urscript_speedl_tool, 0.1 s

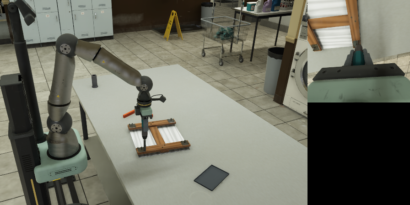R -40 752 1219, 0 100 0, 25 0 -97, 27. Base. Camera 919, 0 45 89, 100 0 0

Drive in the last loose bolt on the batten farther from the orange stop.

speedl(in_tool([0.000, 0.000, 0.000, 0.00, 0.00, 0.00]), a=5)
rq_move(216)
set_base([0.000, 0.000, 0.00])
